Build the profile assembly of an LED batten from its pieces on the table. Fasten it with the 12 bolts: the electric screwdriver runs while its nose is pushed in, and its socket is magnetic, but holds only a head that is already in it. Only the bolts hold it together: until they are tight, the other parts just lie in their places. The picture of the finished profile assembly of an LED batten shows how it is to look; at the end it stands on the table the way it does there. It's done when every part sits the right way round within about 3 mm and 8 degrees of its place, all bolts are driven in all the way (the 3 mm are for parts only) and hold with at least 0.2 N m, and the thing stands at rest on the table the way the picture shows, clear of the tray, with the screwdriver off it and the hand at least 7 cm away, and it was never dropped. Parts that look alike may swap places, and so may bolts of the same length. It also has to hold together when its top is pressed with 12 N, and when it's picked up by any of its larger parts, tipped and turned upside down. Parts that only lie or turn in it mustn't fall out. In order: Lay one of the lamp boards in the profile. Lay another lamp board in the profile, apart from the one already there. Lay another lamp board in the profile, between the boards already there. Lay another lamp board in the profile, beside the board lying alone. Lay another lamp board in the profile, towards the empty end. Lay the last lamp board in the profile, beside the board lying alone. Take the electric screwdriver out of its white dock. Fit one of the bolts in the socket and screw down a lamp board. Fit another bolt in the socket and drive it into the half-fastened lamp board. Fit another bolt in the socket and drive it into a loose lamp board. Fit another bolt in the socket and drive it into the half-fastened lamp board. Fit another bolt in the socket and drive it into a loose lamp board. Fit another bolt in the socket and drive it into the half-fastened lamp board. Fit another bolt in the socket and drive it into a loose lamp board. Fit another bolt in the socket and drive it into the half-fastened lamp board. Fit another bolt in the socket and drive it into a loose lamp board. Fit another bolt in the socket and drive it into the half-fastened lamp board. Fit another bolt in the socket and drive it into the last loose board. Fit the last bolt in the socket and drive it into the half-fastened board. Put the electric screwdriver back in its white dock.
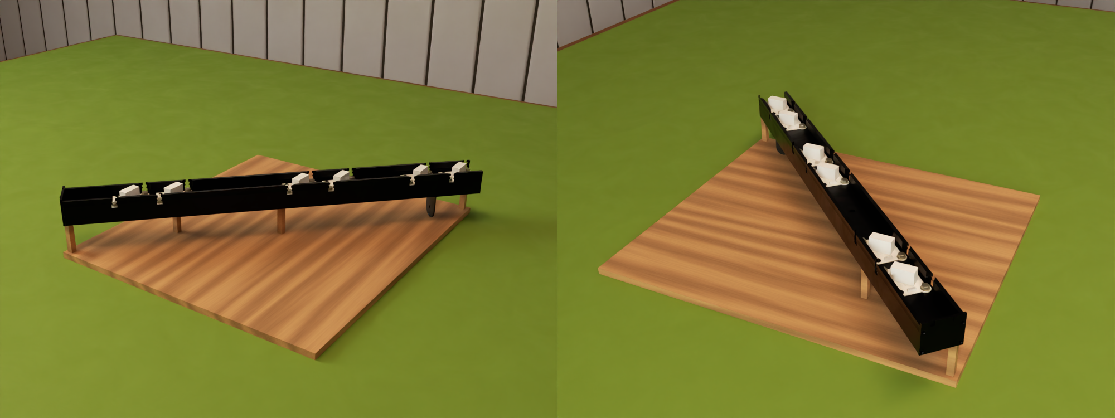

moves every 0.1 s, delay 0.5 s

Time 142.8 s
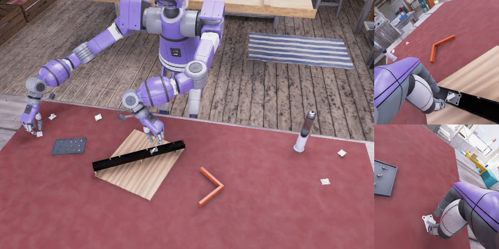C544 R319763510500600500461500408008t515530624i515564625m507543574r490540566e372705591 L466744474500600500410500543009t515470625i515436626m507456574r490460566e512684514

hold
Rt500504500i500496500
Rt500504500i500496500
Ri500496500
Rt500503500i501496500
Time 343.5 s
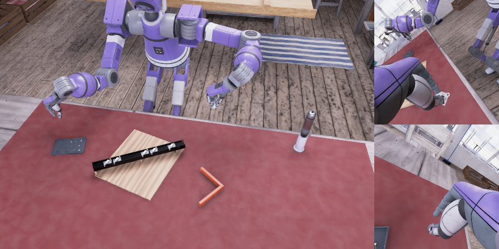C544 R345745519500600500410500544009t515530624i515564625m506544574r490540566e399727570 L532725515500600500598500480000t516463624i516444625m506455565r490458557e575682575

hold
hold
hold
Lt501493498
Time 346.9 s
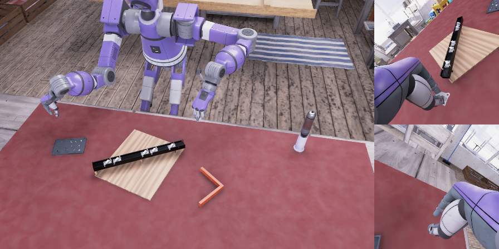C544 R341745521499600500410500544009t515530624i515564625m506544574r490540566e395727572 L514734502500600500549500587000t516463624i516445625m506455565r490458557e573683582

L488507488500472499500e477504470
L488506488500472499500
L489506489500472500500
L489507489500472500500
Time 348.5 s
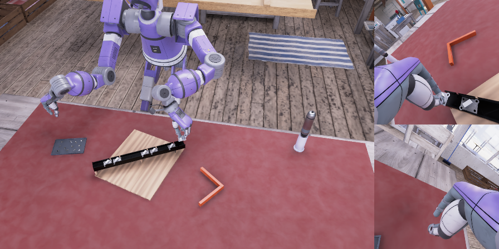C544 R341745521499600500410500544009t515530624i515564625m506544574r490540566e395727572 L496745482500600500412500547000t516463624i516445625m506455565r490458557e532693543

hold
hold
hold
hold
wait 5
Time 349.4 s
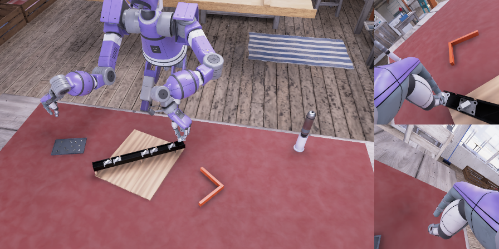C544 R341745521500600500410500544009t515530624i515564625m506544574r490540566e395727572 L495745482500600499411500545000t516463624i516445625m506455565r490458557e531693542

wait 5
L499501500499500499500
L498502500496499499500
L497503499492498498500e500500500
L498504499490497497500
L498504499491498497500
L498504500493499498500
L498504499494499499500
L499505500497499499500
L499506500
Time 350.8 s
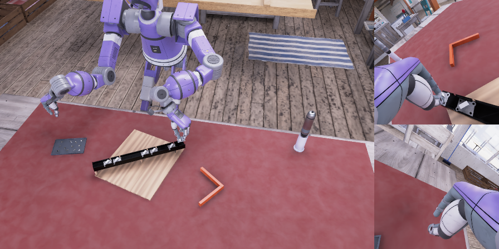C544 R341745521500600500410500544009t515530624i515564625m506544574r490540566e395727572 L495746482502600493410505543000t516463624i516445625m506455565r490458557e530693542

L500505500
L500504500501500500500
L500502501502500501500
L500501500504500502500
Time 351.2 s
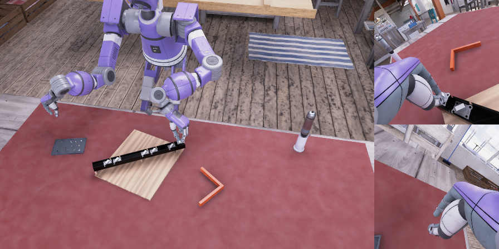C544 R341745521500600500410500544009t515530624i515564625m506544574r490540566e395727572 L494748481505598481409512540000t516463624i516445625m506455565r490458557e530695542

L501501499507500502500
L500501498508500502500
L500502497509500503500
L501502497507500503500
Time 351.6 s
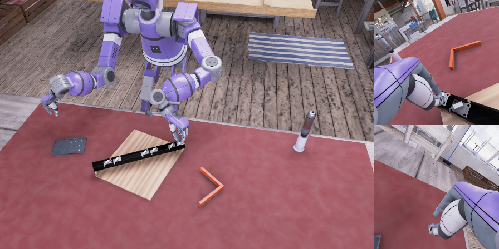C544 R341745521500600500410500544009t515530624i515564625m506544574r490540566e395727572 L494750481506598481409513540000t516463624i516445625m506455565r490458557e529696542

hold
L500501500501500500500
L500501500
hold
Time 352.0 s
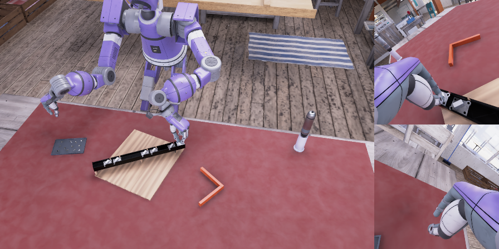C544 R341745521500600500410500544009t515530624i515564625m506544574r490540566e395727572 L494751481503600491409507540000t516462624i517446625m506455565r490458557e528696542

hold
hold
hold
hold
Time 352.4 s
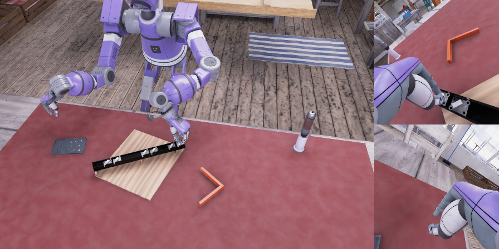C544 R341745521500600500410500544009t515530624i515564625m506544574r490540566e395727572 L494751481500600497409501541000t516462624i517446625m506455565r490458557e527696541

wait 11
L500499500
hold
hold
hold
hold
hold
hold
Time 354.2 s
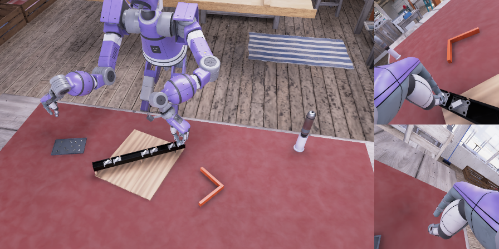C544 R341745521500600500410500544009t515530624i515564625m506544574r490540566e395727572 L494751481501600497409502541000t516462624i517446625m506455565r490458557e527696541

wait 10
Lt500495499i500504499
Lt500499500i500501500
Lt500501500i500499500
Lt500502500
Lt500502500i500498500
Lt500504500i499496500m500501502r500501502
Lm500501503
Li500497500r500501503
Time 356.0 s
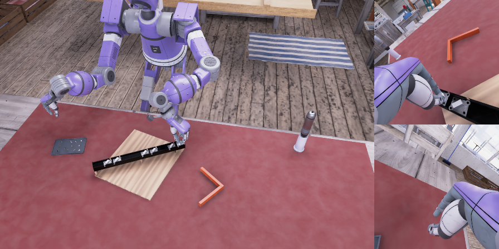C544 R341745521500600500410500544009t515530624i515564625m506544574r490540566e395727572 L494751481501600497409502541000t516462624i516445625m506455565r490458557e527696541

Lt499503500m500500502
Lt499503500i500498500r500500502
L500500500m500500502
Lt499503501i499498501r500500501
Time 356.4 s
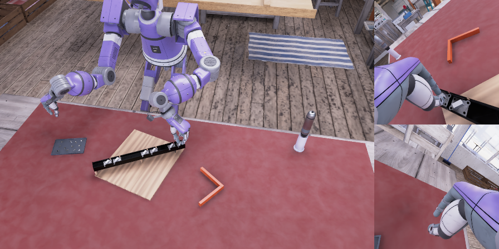C544 R341745521500600500410500544009t515530624i515564625m506544574r490540566e395727572 L494751481501600497409502541000t516464624i516443625m506456566r490458558e527696541

L500498500t499506501i499495501m500500502r500501502
L501493501t498507501i499494501m500500503r500501503
L502488503501500501500t498507501m500500504r500501503
L504486507502499501500t500501500i500498500r500500503
L505487510502500500500i500501500
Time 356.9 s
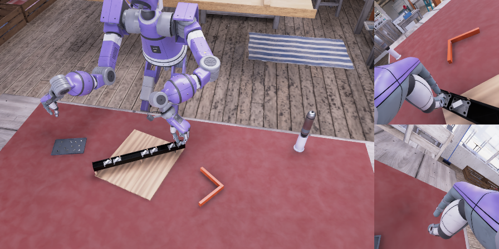C544 R341745521500600500410500544009t515530624i515564625m506544574r490540566e395727572 L494751481501600497409502541002t516466624i516441625m507456569r490459561e527696541

L503492506501500500500
Lt500499500
L500500500t500499500
Lm500500501e500496499
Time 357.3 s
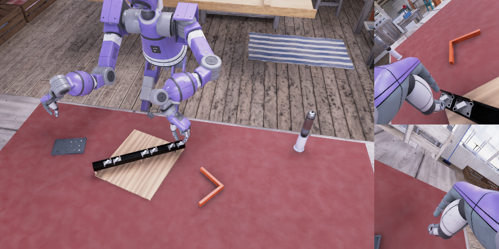C544 R341745521500600500410500544009t515530624i515564625m506544574r490540566e395727572 L495747482500600498409500540012t514472625i515435626m507456573r490460564e528694542

hold
hold
hold
hold
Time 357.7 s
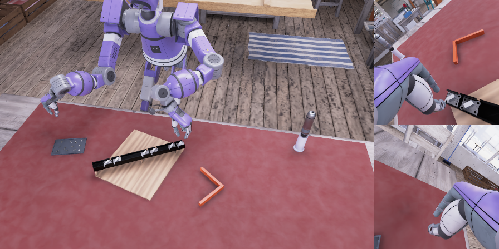C544 R341745521500600500410500544009t515530624i515564625m506544574r490540566e395727572 L496744484500600499408500540010t515471625i515437626m507456574r490460566e531693542

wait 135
B500503500
B501509500
B502517500
B502524500
B503528501
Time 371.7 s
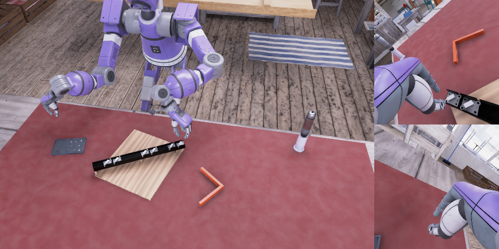C544 R341745521500600500410500544009t515530624i515564625m506544574r490540566e395727572 L496744484500600500408500540009t515470625i515437626m507456574r490460566e531692542

B503527501
B502524500
B501517500
B501508500
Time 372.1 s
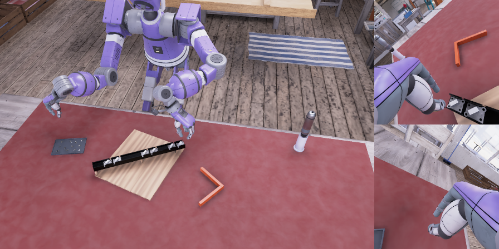C544 R345745520500600500410500544009t515530624i515564625m506544574r490540566e399727571 L500744482500600499408500540009t515470625i515437626m507456574r490460566e534692541

hold
hold
hold
hold
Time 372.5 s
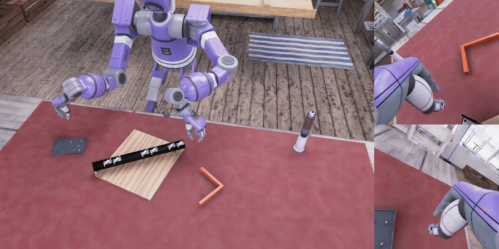C544 R357745516499600500410499544009t515530624i515564625m506544574r490540566e410727567 L512745479499600500408500540009t515470625i515437626m507456574r490460566e546692537

hold
hold
hold
hold
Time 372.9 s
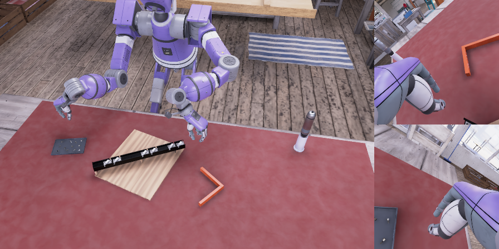C544 R358745516500600500410500544009t515530624i515564625m506544574r490540566e412727567 L513744479500600500408500540009t515470625i515437626m507456574r490460566e548692537

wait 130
Lt500501500i500497500m500500501
Lt500511502i500486502m499499513r500501506
Lt500526502i502472502m498487534r499497528
Lt500535499i505465498m497457546r498469552
Lt500530496i506473496m499447534r498441547
Lm500453515r499444524
Lt500508498m500475502r500463503
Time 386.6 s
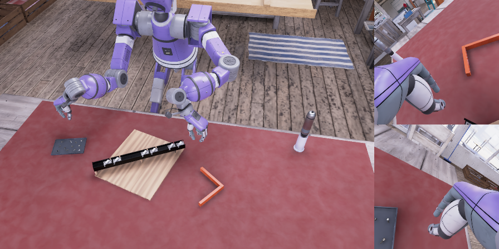C544 R358745516500600500410500544009t515530624i515564625m506544574r490540566e412727567 L513744479500600500408500540009t515471624i515436626m507456575r490460566e548692537

Lm500489499r500484498
Lm500496499
hold
hold
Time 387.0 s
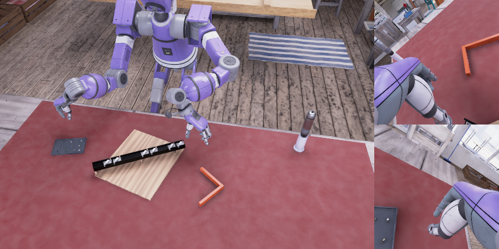C544 R358745516500600500410500544009t515530624i515564625m506544574r490540566e412727567 L513744479500600500408500540079t515504625i519401626m504419623r488432619e548692537

hold
hold
hold
hold
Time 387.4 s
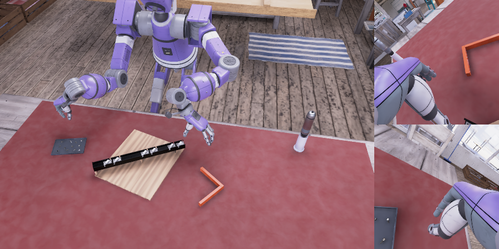C544 R358745516500600500410500544009t515530624i515564625m506544574r490540566e412727567 L513744479500600500408500540096t515512623i521394624m504394625r488394622e548692537

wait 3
L503500501
L510500504501501500500
L521500508503502499500
L533500512505504498500
L542500515506505498500
L546501516506505498500
L547501517506505497500e534492523
L545499518506505497500
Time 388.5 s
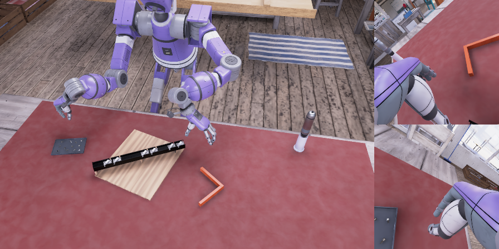C544 R358745516500600500410500544009t515530624i515564625m506544574r490540566e412727567 L516744480500600501409500541096t515512623i521394624m504394625r488393621e550692538

L545497518506505497500
L546498518506505497500
L546498517506505497500
L546498517506504497500
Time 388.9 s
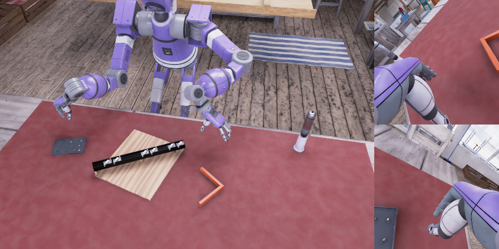C544 R358745516500600500410500544009t515530624i515564625m506544574r490540566e412727567 L535745487504600509412499548096t515512623i521394624m504394625r488393621e563691545

L547498517506505497500
L548498517506505496500
L548498516507506496500
L546498514508507495500
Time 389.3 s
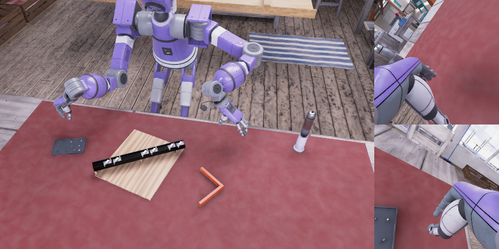C544 R358745516500600500410500544009t515530624i515564625m506544574r490540566e412727567 L555744495509598517416499554096t515512623i521394624m504394625r488393621e577688556

L546498511510509492500
L544499506513513489500
L537498499515517487500
L529497492515518485500
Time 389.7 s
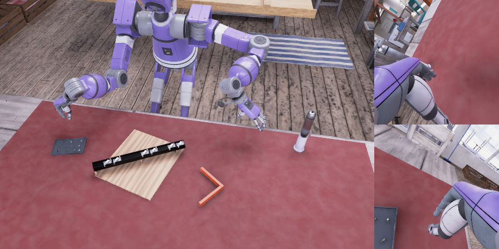C544 R358745516500600500410500544009t515530624i515564625m506544574r490540566e412727567 L576743503516595525420497561096t515512623i521394624m504394625r488393621e586685569

L520497488514518483500
L515498487513518482500e494501489
Re500500500 L512498486512518482500
L510498485511518481500e496503492
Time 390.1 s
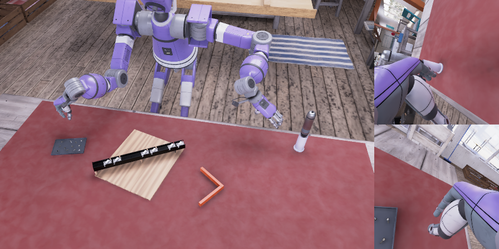C544 R358745516500600500410500544009t515530624i515564625m506544574r490540566e412727567 L597742507534586537431495573096t515512623i521394624m504394625r488393621e590684576

L508498484510519480500
L506496483508519480500
L505499484507518480500
L505498485506517481500
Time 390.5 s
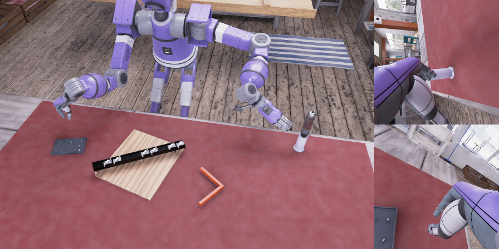C544 R358744516499600500410500544009t515530624i515564625m506544574r490540566e412726567 L607739502564566540452493588096t515512623i521394624m504393625r488393621e588685573

L505498488504515484500
L503499492503511489500
L502500496501507493500
L501500498
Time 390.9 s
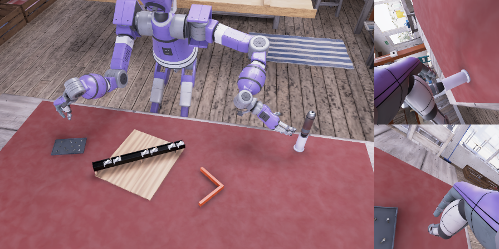C544 R358745516500600500410500544009t515530624i515564625m506544574r490540566e412727567 L611737494589537526476490597096t515512623i521394624m504393625r488393621e587687570

hold
hold
hold
hold
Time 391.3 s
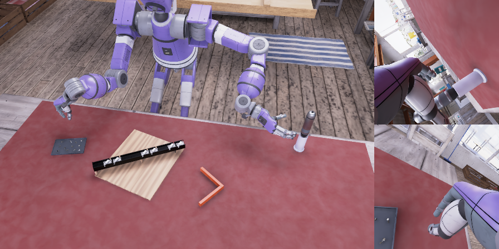C544 R358745516500600500410500544009t515530624i515564625m506544574r490540566e412727567 L613736489598515509493488599096t515512623i521394624m504393625r488393621e586688570

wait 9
L504500500
L508500499
L516500499
L524500498
L528499497
L529499497500500500500
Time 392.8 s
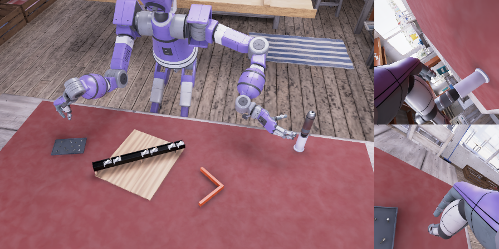C544 R358745516500600500410500544009t515530624i515564625m506544574r490540566e412727567 L613736488599514507494488599096t515512623i521394624m504393625r488393621e587689570

L530499498
L532500499
L531500500
L528500500
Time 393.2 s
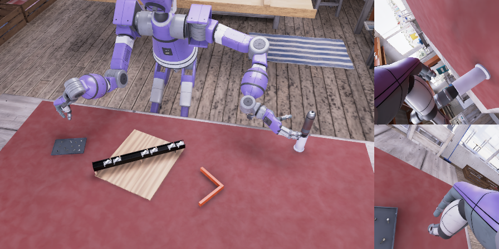C544 R358745516500600500410500544009t515530624i515564625m506544574r490540566e412727567 L620736488599514508494488599096t515512623i521394624m504393625r488393621e587689571

L522500499
L515500499
L510500499
L509501500e498498497
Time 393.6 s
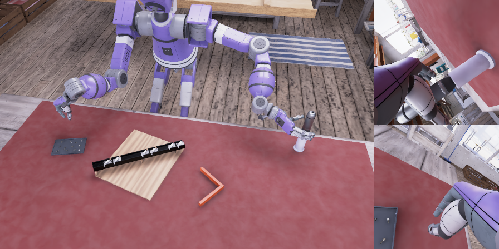C544 R358745516500600500410500544009t515530624i515564625m506544574r490540566e412727567 L634736487599514508494488599096t515512623i521394624m504393625r488393621e588689572

L507501500
L505500499
hold
hold
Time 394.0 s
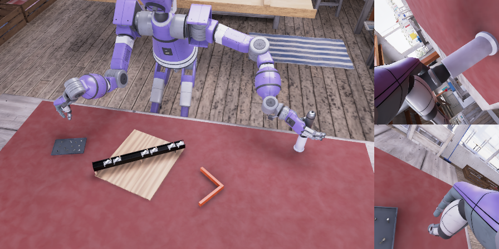C544 R358745516500600500410500544009t515530624i515564625m506544574r490540566e412727567 L644736487599514508494488599096t515512623i521394624m504393625r488393621e588689572

hold
hold
L501500500
Lt501497501i500506502m500501501
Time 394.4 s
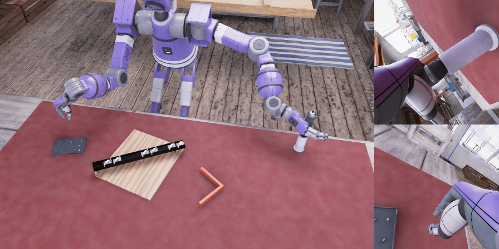C544 R358745516500600500410500544009t515530624i515564625m506544574r490540566e412726567 L647736486599514508494488599096t515512623i521394624m504393625r488393621e587689571

Lt507483504i500535500m500517499r500509502
Lt513458501i499563478m501553483r500544495
Lt516440489i499556446m501563454r502565469
Lt512443477i498524442m501542443r503555444
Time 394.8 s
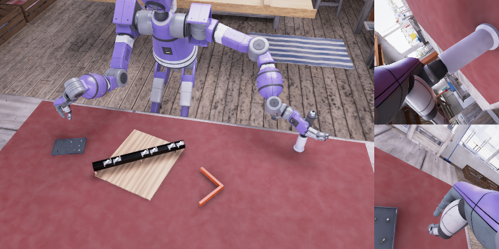C544 R358745516500600500410500544009t515530624i515564625m506544574r490540566e412726567 L647736486599514508494488599096t515512623i521394624m504393625r488393621e587689571

Lt506469482i500500467r502523446
L500500500t502484487i501496489m500501486
Lt502491492i501496489m500500491r500498486
Lt499491493i501495488m500499489r500497486
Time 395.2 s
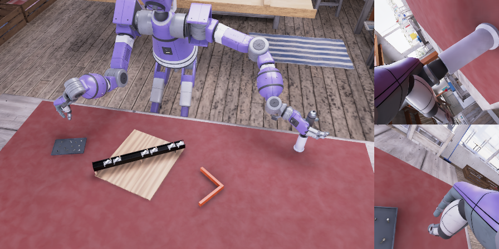C544 R358745516500600500410500544009t515530624i515564625m506544574r490540566e412726567 L647736486599514508494488599053t522494627i522434623m505418622r488410623e587689571

L499499500t500494495i501495486m500499488r500496485
L499496500i501494486m500498487r500495484
L500491500t500495496i501493485m500497486r500494484
L500483499t499494496i501492485m500497486r499493483
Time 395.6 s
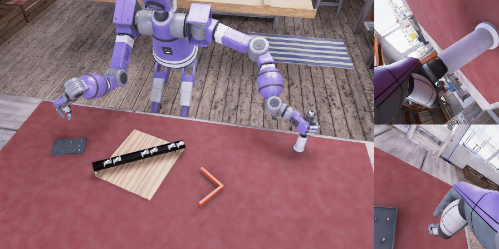C544 R358745516500600500410500544009t515530624i515564625m506544574r490540566e412726567 L647736486599514508494488599000t534442607i520463576m505461575r490465572e587689571

L500475500m500496485r499493482
L499464500t499494497i501492484m500495484r499492481
L500456500t499493497m501494483r499491483
L500454500500500501500r499491481
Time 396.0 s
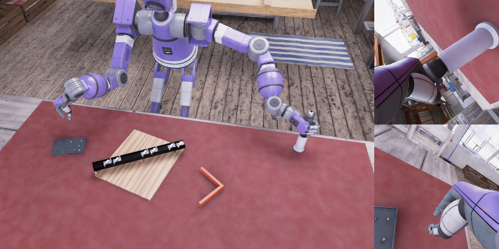C544 R358745516499600500410500544009t515530624i515564625m506544574r490540566e412726567 L647735486599514508494488599000t535438603i520463574m505462574r491466571e587689571

L500459500t499492496m501495483r499491482
L500469499i502492484m500495482r499492480
L501481500t498491494
L500492500t498490494i502492483
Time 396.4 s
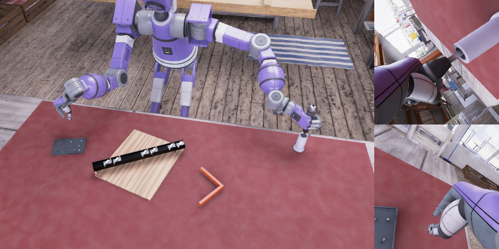C544 R358745516499600500410500544009t515530624i515564625m506544574r490540566e412726567 L647725486599513508494488599000t535438602i520463574m505463574r490466570e589686575

hold
Lt498490493i501493483m500495482r500491480
Lt498489493m500495481r500491479
Li501493482
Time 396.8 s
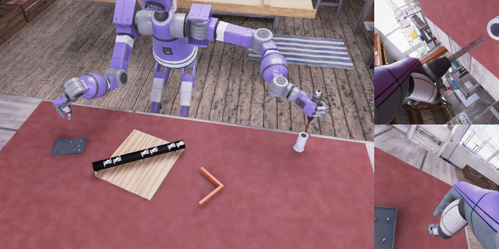C544 R358745516500600500410500544009t515530624i515564625m506544574r490540566e412726567 L647708486599514508494488599000t535438603i520464574m506463573r490467569e591682579

Lt498489493
Lt498488492m501495480r499491479
Li501493482
Li501493481r499491478
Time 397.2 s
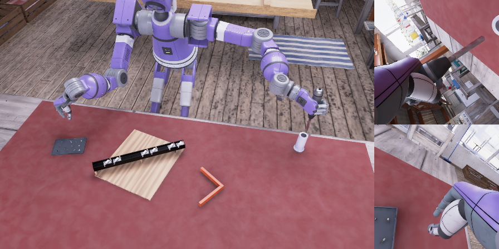C544 R358745516500600500410500544009t515530624i515564625m506544574r490540566e412726567 L647706486599514508494488599000t535437603i520464574m505464573r491467569e591682579

hold
Lt498487491m500494480
Lr499490478
hold
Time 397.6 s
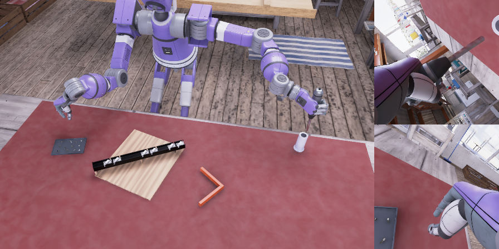C544 R358745516500600500410500544009t515530624i515564625m506544574r490540566e412726567 L647706486599513508494488599000t535436603i520464573m506464572r491468569e591682579

Lt497488492m500494479
hold
L500499500i502493481
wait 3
Li501493480
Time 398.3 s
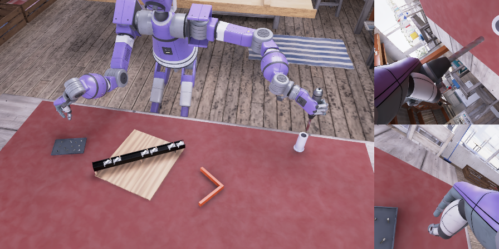C544 R358745516500600500410500544009t515530624i515564625m506544574r490540566e412726567 L647706486599513508494488599000t535436602i520465573m505465572r491468568e591682579

hold
hold
Lr500490478
Lt497489492i502493480
hold
hold
Lr499490478
Lt498489493
hold
Lt497489494
hold
hold
Lt497489493
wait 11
Li501493479
hold
Lt498489493
hold
hold
hold
hold
hold
Lt498489492
hold
hold
hold
hold
Lt498490494i502493480m501494479
hold
hold
hold
Lm500494479
hold
Lr498490478
